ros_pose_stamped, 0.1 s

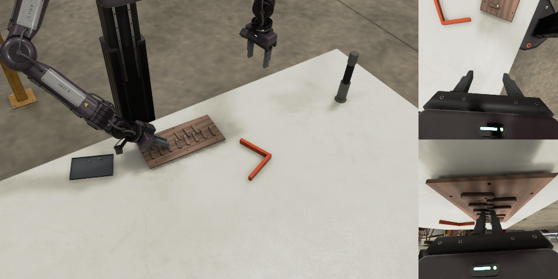R 397 -63 36, 8 73 -68, -100 5 -6, 12. L 390 329 253, 0 0 -100, -98 -17 0, 68. Base. Camera 1350 -430 1148, -59 34 -74, 50 86 0
right_pose: {position: {x: 0.3968, y: -0.0628, z: 0.0364}, orientation: {x: -0.642, y: 0.655, z: 0.254, w: 0.307}}
right_gripper: {position: 0.0120}
left_pose: {position: {x: 0.3896, y: 0.3285, z: 0.2533}, orientation: {x: 0.766, y: -0.642, z: 0.002, w: 0.002}}
left_gripper: {position: 0.0680}
base: {forward: 0.0000, left: 0.0000, turn_left: 0.000}

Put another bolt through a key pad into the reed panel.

right_pose: {position: {x: 0.3955, y: -0.0674, z: 0.0560}, orientation: {x: -0.651, y: 0.652, z: 0.241, w: 0.305}}
right_gripper: {position: 0.0210}
left_pose: {position: {x: 0.3894, y: 0.3284, z: 0.2534}, orientation: {x: 0.766, y: -0.642, z: 0.002, w: 0.001}}
base: {forward: 0.0000, left: -0.0001, turn_left: 0.000}
